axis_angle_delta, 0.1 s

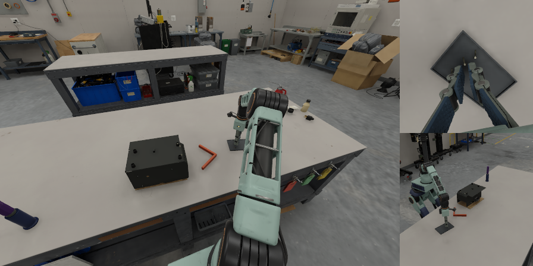R 578 -338 35, 0 0 -100, 67 -74 0, 11. Base. Camera 0 108 691, 72 -25 -65, -32 -95 0

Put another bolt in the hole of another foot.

position: 0.0 0.1 -0.5; rotation: -0.01 -0.01 -1.00 1.7; gripper: 1.1
base: 0.0 0.0 0.0
